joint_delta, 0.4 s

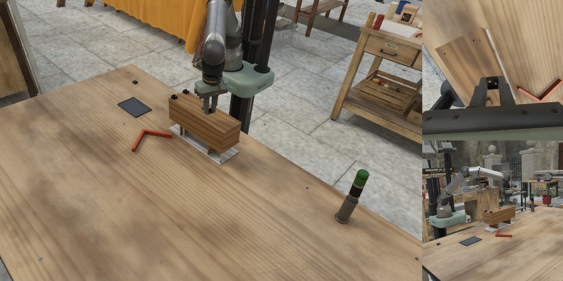R joints -25 42 18 67 -13 73 -30, 556 362 971, 0 -1 -100, 96 -29 0, 19. Torso joints 457. Base. Camera 1247 1006 1620, -57 -51 -65, -70 71 6

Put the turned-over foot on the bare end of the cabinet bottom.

R447578527368465559394497 B500500500
